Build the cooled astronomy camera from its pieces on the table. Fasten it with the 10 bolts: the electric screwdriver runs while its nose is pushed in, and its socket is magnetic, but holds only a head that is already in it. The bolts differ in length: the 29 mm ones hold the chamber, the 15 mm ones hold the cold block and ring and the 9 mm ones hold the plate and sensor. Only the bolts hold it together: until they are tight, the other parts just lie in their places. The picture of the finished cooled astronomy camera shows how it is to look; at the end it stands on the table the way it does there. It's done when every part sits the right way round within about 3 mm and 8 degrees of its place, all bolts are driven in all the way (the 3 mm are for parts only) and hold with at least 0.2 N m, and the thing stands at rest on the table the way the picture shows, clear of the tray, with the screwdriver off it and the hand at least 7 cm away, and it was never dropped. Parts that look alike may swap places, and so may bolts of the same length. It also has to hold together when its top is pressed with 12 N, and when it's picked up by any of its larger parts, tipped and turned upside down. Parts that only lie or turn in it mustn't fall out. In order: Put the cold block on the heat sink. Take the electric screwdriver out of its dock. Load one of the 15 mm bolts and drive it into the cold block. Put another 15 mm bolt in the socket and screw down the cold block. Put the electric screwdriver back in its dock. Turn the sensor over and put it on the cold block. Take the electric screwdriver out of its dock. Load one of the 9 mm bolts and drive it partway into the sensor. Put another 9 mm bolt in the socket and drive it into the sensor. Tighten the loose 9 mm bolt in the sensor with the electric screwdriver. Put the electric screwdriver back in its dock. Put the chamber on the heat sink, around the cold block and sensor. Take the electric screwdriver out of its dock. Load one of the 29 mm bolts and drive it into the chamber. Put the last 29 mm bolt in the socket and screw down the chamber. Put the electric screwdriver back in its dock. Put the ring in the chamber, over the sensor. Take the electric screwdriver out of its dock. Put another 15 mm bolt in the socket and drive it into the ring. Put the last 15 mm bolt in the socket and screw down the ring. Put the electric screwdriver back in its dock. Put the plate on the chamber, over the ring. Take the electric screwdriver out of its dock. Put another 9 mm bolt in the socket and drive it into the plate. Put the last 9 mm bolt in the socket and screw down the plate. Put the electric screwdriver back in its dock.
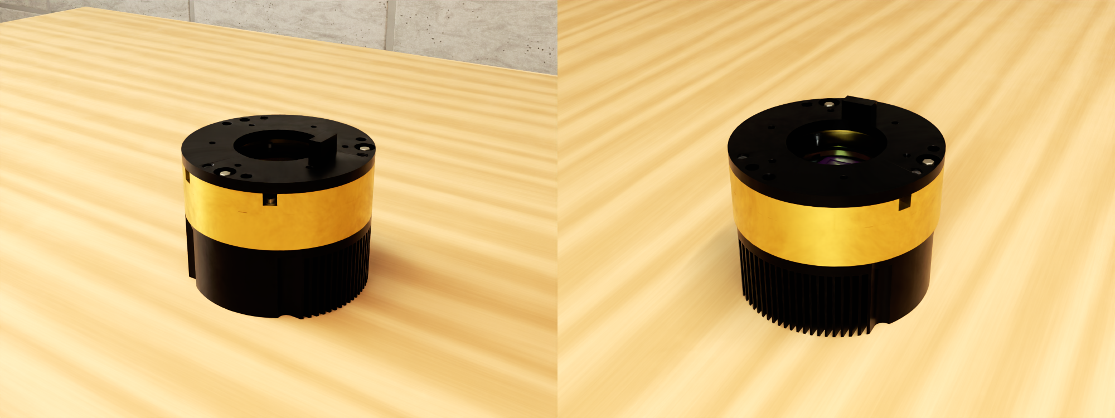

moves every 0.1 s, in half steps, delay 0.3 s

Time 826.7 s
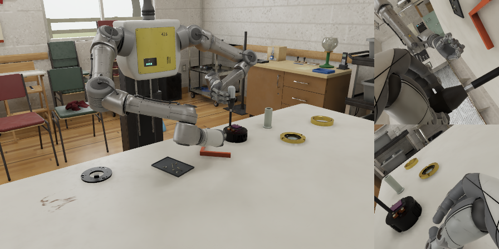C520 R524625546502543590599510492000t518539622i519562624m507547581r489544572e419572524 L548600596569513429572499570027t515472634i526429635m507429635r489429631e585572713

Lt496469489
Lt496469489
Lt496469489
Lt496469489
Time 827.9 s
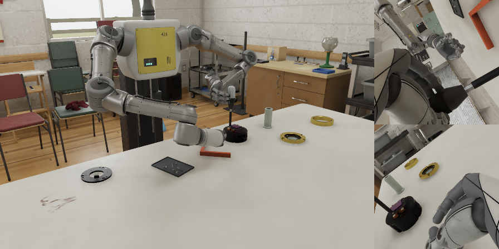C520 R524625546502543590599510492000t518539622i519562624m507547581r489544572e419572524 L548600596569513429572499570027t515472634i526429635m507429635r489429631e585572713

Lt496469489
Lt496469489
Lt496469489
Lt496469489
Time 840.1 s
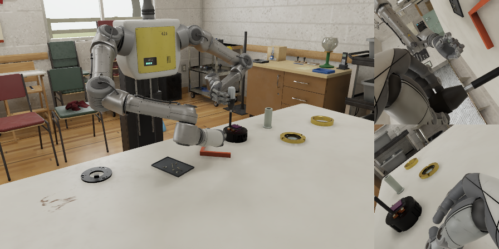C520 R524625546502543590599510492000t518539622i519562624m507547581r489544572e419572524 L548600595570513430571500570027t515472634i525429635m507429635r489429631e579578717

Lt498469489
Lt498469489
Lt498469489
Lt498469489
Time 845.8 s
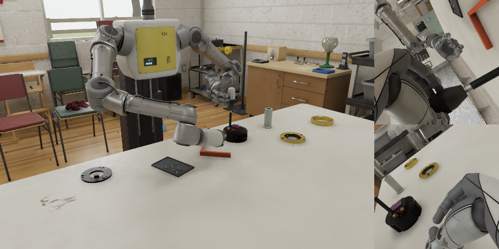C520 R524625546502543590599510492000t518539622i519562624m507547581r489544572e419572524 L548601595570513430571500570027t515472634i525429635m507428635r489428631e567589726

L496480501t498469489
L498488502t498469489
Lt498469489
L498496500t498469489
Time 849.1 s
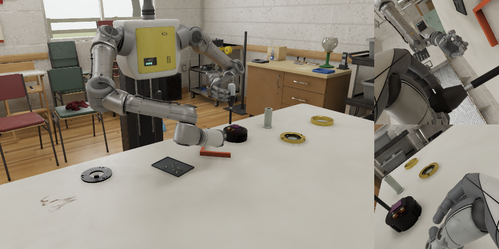C520 R524625546502543590599510492000t518539622i519562624m507547581r489544572e419572524 L548596595570513430571500570027t515472634i524429635m507429635r489429631e569588724

Lt499469489
Lt499469489
Lt499469489
Lt499469489i499516495
Lt499469489
Lt499469489
Lt499469489
Lt499469489
Lt499469489
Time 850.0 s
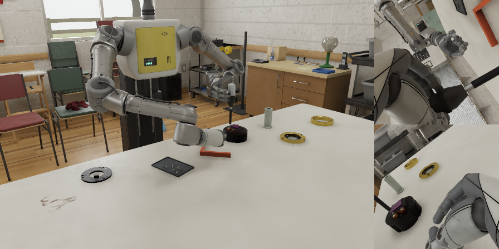C520 R524625546502543590599510492000t518539622i519562624m507547581r489544572e419572524 L548596595570513430571500570027t515472634i525429635m507429635r489429631e569588725

Lt499469489
Lt499469489
Lt498469489
Lt498469489
Lt498469489
Lt498469489
Lt498469489
Lt498469489
Lt498469489
Lt498469489
Lt498469489
Lt498469489
Lt498469489
Lt498469489
Lt498469489
Lt498469489
Lt498469489
Lt498469489
Lt498469489
Lt498469489
Lt498469489
Lt498469489
Lt498469489
Lt498469489
Lt498469489
Lt498469489
Lt498469489
Lt498469489
Lt498469489
Lt498469489r500504499
Lt498469489
Lt498469489
Lt498469489
Lt498469489
Lt498469489
Lt498469489
Lt498469489
Lt498469489
Lt498469489
Lt498469489
Lt498469489
Lt498469489
Lt498469489
Lt498469489
Lt498469489
Lt498469489
Lt498469489
Lt498469489
Lt498469489
Lt498469489
Lt498469489
Lt498469489
Lt498469489
Lt498469489
Lt498469489
Lt498469489
Lt498469489
Lt498469489
Lt498469489
Lt498469489
Lt498469489
Lt498469489
Lt498469489
Lt498469489
Lt498469489
Lt498469489
Lt498469489
Lt498469489
Lt498469489
Lt498469489
Lt498469489
Lt498469489
Lt498469489
Lt498469489
Lt498469489
Lt498469489
Lt498469489
Lt498469489
Lt498469489
Lt498469489
Lt498469489
Lt498469489
Lt498469489
Lt498469489
Lt498469489
Lt498469489
Lt498469489
Lt498469489
Lt498469489
Lt497469489
Lt497469489
Lt497469489
Lt497469489
Lt497469489
Lt497469489
Lt497469489
Lt497469489
Lt497469489
Lt497469489
Lt497469489
Lt497469489
Lt497469489
Lt497469489
Lt497469489
Lt497469489
Lt497469489
Lt497469489
Lt497469489
Lt497469489
Lt497469489r500503499
Lt497469489
Lt497469489
Lt497469489
Lt497469489
Lt497469489
Lt497469489
Lt497469489
Lt497469489
Lt497469489
Lt497469489
Lt497469489
Lt497469489
Lt497469489
Lt497469489
Lt497469489
Lt497469489
Lt497469489
Lt497469489
Lt497469489
Lt497469489
Lt497469489
Lt497469489
Lt497469489
Lt497469489
Lt497469489
L507494507t497469489
L518490515t497469489
L535488526500498500500t497469489
L551486536500494500500t497469489
L566482547498492498500t497469489e501436557
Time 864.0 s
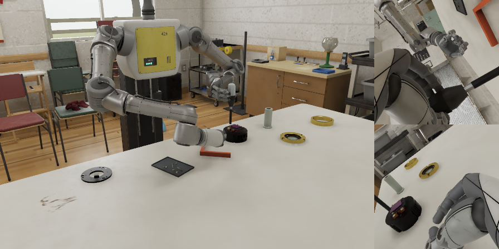C520 R524625546502543590599510492000t518539622i519562624m507547581r489544572e419572524 L549596596570513430571500570027t515472634i525429635m507429635r489428631e569585727

L573480554498492498500t497469489
L577480554498494498500t497469489
L577480554498492498500t497469489
L577478554498492498500t497469489
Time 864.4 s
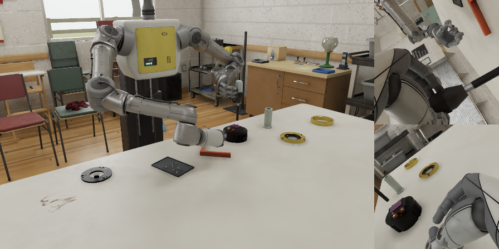C520 R524625546502543590599510492000t518539622i519562624m507547581r489544572e419572524 L561593604572512432568500573027t515472634i525429635m507429635r489428631e569572739

L577478552498492498500t497469489e449486553
L581480555498490498500t497469489e471458542
L582478557498490498500t497469489
L578480557500492500500t497469489
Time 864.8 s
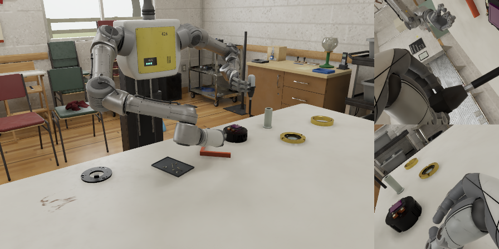C520 R524625546502543590599510492000t518539622i519562624m507547581r489544572e419572524 L578589616575512435565500576027t515472634i525429635m507429635r489428631e559564752

L569482551500492500500t497469489
L553488539t497469489
L538494528498494498500t497469489
L522500516t497469489
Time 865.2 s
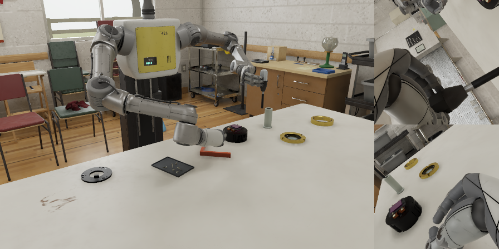C520 R524625546502543590599511492000t518539622i519562624m507547581r489544572e419572524 L595586627578512439561500579027t515472634i525429635m507429635r489428631e564538755

L507502507t497469489
L500500502t497469489
Lt497469489
Lt497469489r500503500
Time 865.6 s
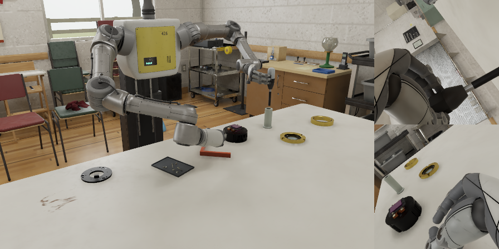C520 R524625546502543590599510492000t518539622i519562624m507547581r489544572e419572524 L602586632580511441559500581027t515472634i525429635m507429635r489428631e566532754

Lt497469489
Lt497469489
Lt497469489r500504499
Lt497469489r500505499
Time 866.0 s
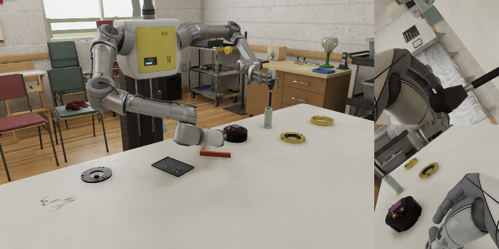C520 R524625546502543590599510492000t518539622i519562624m507547581r489544572e419572524 L602586632580511442559500581027t515472634i525429635m507429635r489428631e565533754

Lt497469489
Lt497469489
Lt497469489
Lt497469489
Lt497469489
Lt497469489
Lt497469489
Lt497469489
Lt497469489
Lt497469489
Lt497469489m499509497
Lt497469489
Lt497469489
Lt497469489
Lt497469489
Lt497469489
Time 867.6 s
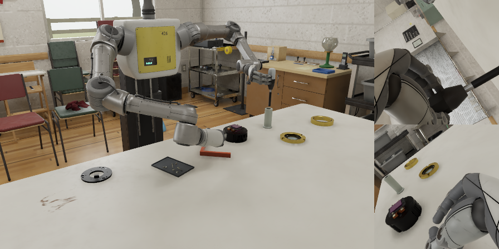C520 R524625546502543590599511492000t518539622i519562624m507547581r489544572e419572524 L602586632581511442559500581027t515472634i525429635m506429635r489429632e565533754

Lt497469489
Lt497469489
Lt497469489
Lt496469489
Lt496469489
Lt496469489
Lt496469489
Lt496469489
L496498501t496469489
L496502501t496469489
L495510503502500500500t496469489
L495522503t496469489
L496536501502500500500t496469489
L496550501t496469489
L495558503t496469489
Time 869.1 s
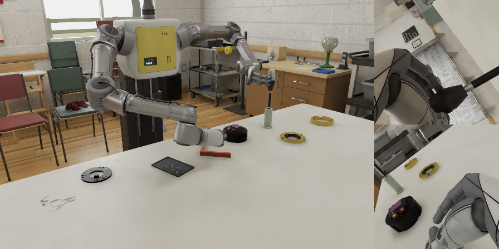C520 R524625546502543590599510492000t518539622i519562624m507547581r489544572e419572524 L602589633581512442559499581027t515472634i525429635m506429635r489429632e565535754

L495562503t496469489
L496556501t496469489
L496548499t496469489
L496536499t496469489
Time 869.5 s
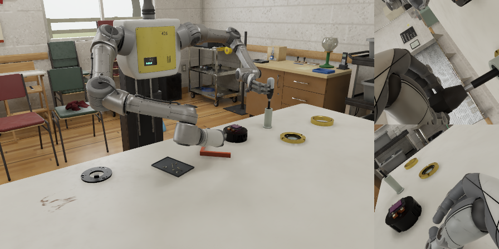C520 R524625546502543590599511492000t518539622i519562624m507547581r489544572e419572524 L602602633581511442558499581027t515472634i525429635m506429635r489429632e566545753

L498522502t496469489e499524496
L496512501t496469489
L496508501t496469489
Lt496469489
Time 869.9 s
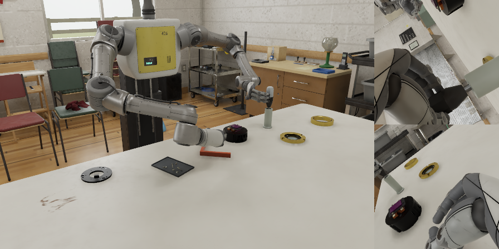C520 R524625546502543590599511492000t518539622i519562624m507547581r489544572e419572524 L602610633581511442559499581027t515472634i525429635m506429635r489429632e566551752

L498500502t496469489
Lt496469489m500509497
Lt496469489r500505498
Lt496469489
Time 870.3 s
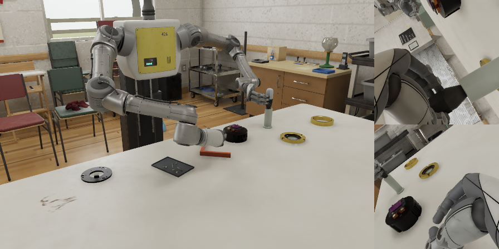C520 R524625546502543590599511492000t518539622i519562624m507547581r489544572e419572524 L602612633580512442559499581027t515472634i525429635m506429635r489429632e565554752

Lt496469489
Lt496469489r500504499
L498498500t496469489
L496502499t496469489
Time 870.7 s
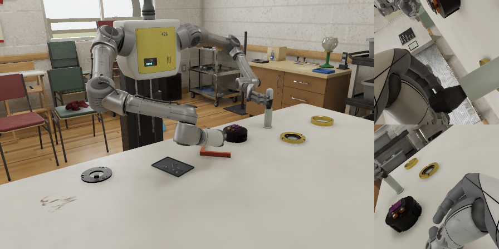C520 R524625546502543590599511492000t518539622i519562624m507547581r489544572e419572524 L602612633580512442559499581027t515472634i525429635m507429635r489429631e565553752

L496504499t496469489
L498506502t498474492i498514496m500508497r500504499
L498504502t498489497i499506499m500503499r500502500
Lt500501500i501500500m500499500r500499500
Li500499500
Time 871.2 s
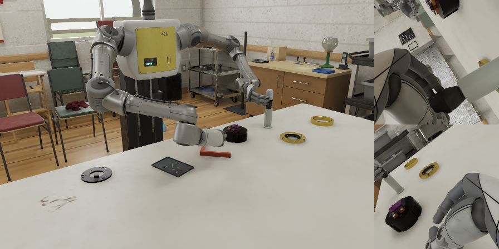C520 R524625546502543590599511492000t518539622i519562624m507547581r489544572e419572524 L602613633580512442559499581027t515472634i525429635m507429635r489429631e565555751

Lm500499500r500499500
L498498500t500500499i500499500m500499500r500499500
L498498500t500501500i500498500m500498500r500497500
Lt499505500i500494500m500495500r500494500
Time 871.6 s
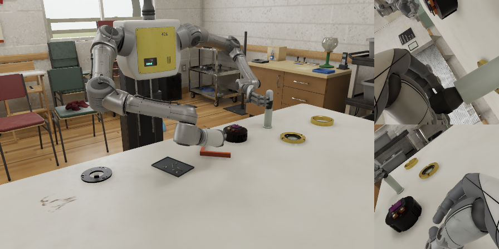C520 R524625546502543590599510492000t518539622i519562624m507547581r489544572e419572524 L602614633580512442559499581031t515474634i525427636m507427635r489427631e565555751

Lt499508500i500492499m500492499r500491500
Lt498509500i500490500m500490500r500489500
Lt499506500i500493500
hold
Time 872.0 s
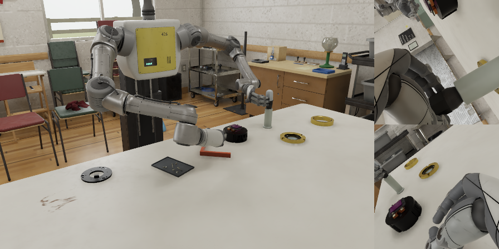C520 R524625546502543590599510492000t518539622i519562624m507547581r489544572e419572524 L602614633580512442559499581037t514477634i525423636m507424635r489423631e565555751

hold
hold
hold
hold
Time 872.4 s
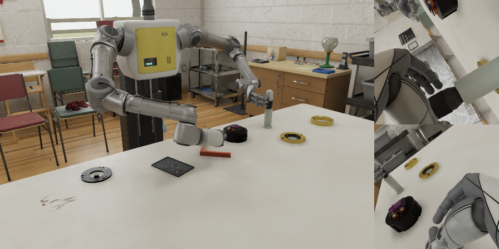C520 R524625546502543590599510492000t518539622i519562624m507547581r489544572e419572524 L602614633580512442559499581053t513484634i525415636m507415635r489414631e565555751

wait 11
L496498501t500501500i500498500m499498500r500499500
L491496505t500502500i500497500m499497500r500498500
L486496510t500501500i500499500m500498500r500499500
L477496515t500503500i500497500m500497500r500497500
L471496520t500502500i500499500m500498500r500498500
L464498523i500498500m500498500
L462500526
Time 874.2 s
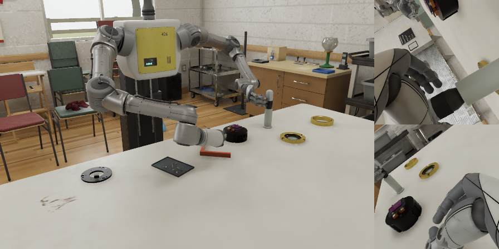C520 R524625546502543590599510492000t518539622i519562624m507547581r489544572e419572524 L600614634580512442559499581057t513486634i525413636m506413635r489412631e564554753

L464500525
L469498519
L477498515
L484498510
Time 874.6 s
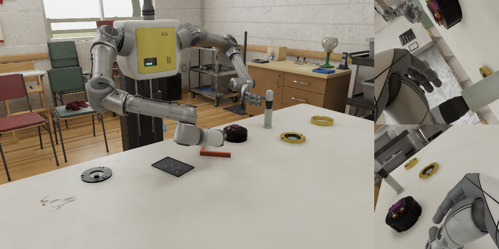C520 R524625546502543590599510492000t518539622i519562624m507547581r489544572e419572524 L594614639580512442559499581060t512487634i525411636m506411635r489410631e561553756

L491498505
hold
hold
hold
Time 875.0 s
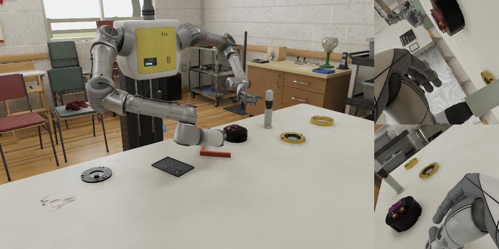C520 R524625546502543590599510492000t518539622i519562624m507547581r489544572e419572524 L589614642580512442559499581060t512487634i525411636m506411635r489410631e558551758

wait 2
Lt499503501i500496500m500499500
Lt497516500i500480496m500489498r500494499
Lt495533495i500467490m500475494r500480496
Lt495542486i499460483m500459485r500461487
Lt496534483i499467481m500458479r500455480
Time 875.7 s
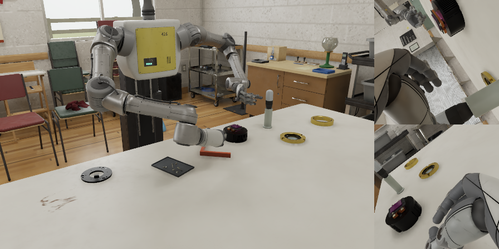C520 R524625546502543590599510492000t518539622i519562624m507547581r489544572e419572524 L589614642580512442559499581069t512492635i525405635m506408635r489409631e558551758

Lt498521485
Lt499515489i500490492
Lr500494495
Lm500499499
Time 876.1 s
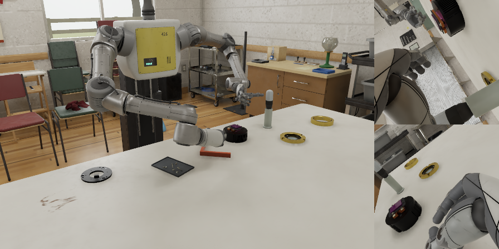C520 R524625546502543590599510492000t518539622i519562624m507547581r489544572e419572524 L589614642580512442559499581104t507524626i524364617m507365618r489367616e558551758

Lt500501498
hold
hold
hold
hold
